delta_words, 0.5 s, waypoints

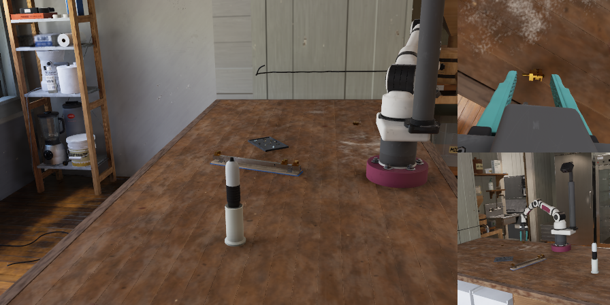R 654 482 1723, -34 94 -8, -22 0 98, 47. Camera 516, -1 31 95, 100 4 0

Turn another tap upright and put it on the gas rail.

R down 6 tipaway 0 open 7
